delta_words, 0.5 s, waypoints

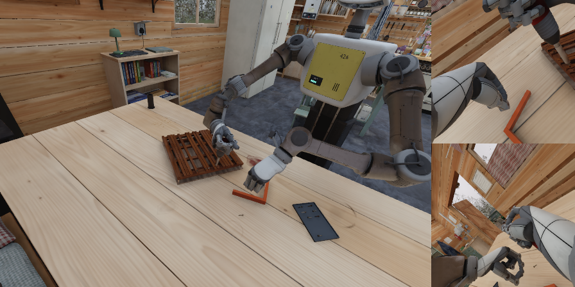R 123 375 527, 79 8 -61, -60 -12 -79, 0, tips 25 82 121, 25 85 103, 6 46 78, -12 38 72. L 177 520 487, -12 99 8, 78 4 62, 0, tips 19 -46 122, 20 -56 124, 7 -47 74, -11 -45 66. Base. Camera 605, 5 57 82, 100 -9 0

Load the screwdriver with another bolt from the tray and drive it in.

R down 2 tipaway 0 open 1t503515488i500494499m500501497r500503497 L left 1 down 1 near 1 tipaway 0 open 1t501498499i500502499m500500500r500499498 B500500500
